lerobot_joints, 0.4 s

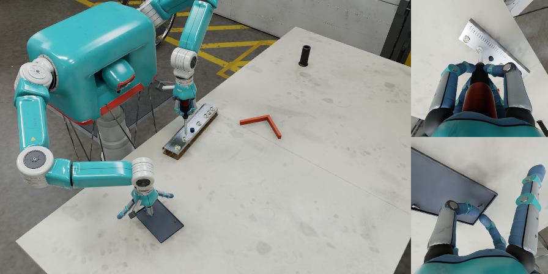R joints 63 51 -67 88 -96 84 72, 474 -248 23, -13 6 -99, -90 40 14, 5, tips 0 -9 111, 92 0 112, 0 9 111, -92 0 112. L joints 128 38 -116 112 -57 50 -103, 377 73 185, 0 -2 -100, -100 0 0, 22, tips 0 19 121, 18 0 122, 0 -17 121, -18 0 121. Torso joints 395. Base. Camera 1098 -713 1091, -45 56 -70, 78 63 0
{"right_j1.pos": 62.7, "right_j2.pos": 50.6, "right_j3.pos": -67.0, "right_j4.pos": 88.3, "right_j5.pos": -95.7, "right_j6.pos": 83.8, "right_j7.pos": 72.2, "right_grip.pos": 4, "right_thumb_x.pos": 0.0, "right_thumb_y.pos": -9.3, "right_thumb_z.pos": 111.5, "right_index_x.pos": 92.0, "right_index_y.pos": 0.0, "right_index_z.pos": 112.2, "right_middle_x.pos": 0.0, "right_middle_y.pos": 8.9, "right_middle_z.pos": 111.2, "right_ring_x.pos": -92.3, "right_ring_y.pos": 0.0, "right_ring_z.pos": 111.9, "left_j1.pos": 128.3, "left_j2.pos": 37.7, "left_j3.pos": -116.2, "left_j4.pos": 112.3, "left_j5.pos": -57.4, "left_j6.pos": 49.9, "left_j7.pos": -103.0, "left_grip.pos": 18, "left_thumb_x.pos": 0.0, "left_thumb_y.pos": 18.8, "left_thumb_z.pos": 121.0, "left_index_x.pos": 17.6, "left_index_y.pos": 0.0, "left_index_z.pos": 121.9, "left_middle_x.pos": 0.0, "left_middle_y.pos": -16.9, "left_middle_z.pos": 121.5, "left_ring_x.pos": -18.2, "left_ring_y.pos": 0.0, "left_ring_z.pos": 121.4, "t1.pos": 395.2, "forward.pos": 0.0, "left.pos": 0.0, "turn_left.pos": 0.0}

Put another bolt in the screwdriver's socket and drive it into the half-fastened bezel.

{"right_j1.pos": 62.7, "right_j2.pos": 50.6, "right_j3.pos": -67.0, "right_j4.pos": 88.3, "right_j5.pos": -95.7, "right_j6.pos": 83.8, "right_j7.pos": 72.3, "right_grip.pos": 4, "right_thumb_x.pos": 0.0, "right_thumb_y.pos": -9.7, "right_thumb_z.pos": 110.8, "right_index_x.pos": 95.9, "right_index_y.pos": 0.0, "right_index_z.pos": 108.3, "right_middle_x.pos": 0.0, "right_middle_y.pos": 9.5, "right_middle_z.pos": 110.6, "right_ring_x.pos": -96.1, "right_ring_y.pos": 0.0, "right_ring_z.pos": 107.9, "left_j1.pos": 127.7, "left_j2.pos": 36.9, "left_j3.pos": -116.8, "left_j4.pos": 113.1, "left_j5.pos": -58.9, "left_j6.pos": 48.1, "left_j7.pos": -101.5, "left_grip.pos": 6, "left_thumb_x.pos": -1.0, "left_thumb_y.pos": -3.3, "left_thumb_z.pos": 107.0, "left_index_x.pos": -13.4, "left_index_y.pos": 4.0, "left_index_z.pos": 99.0, "left_middle_x.pos": -4.0, "left_middle_y.pos": 13.1, "left_middle_z.pos": 99.5, "left_ring_x.pos": 14.9, "left_ring_y.pos": 4.0, "left_ring_z.pos": 98.3, "t1.pos": 395.2, "forward.pos": -0.2, "left.pos": 0.0, "turn_left.pos": 0.0}
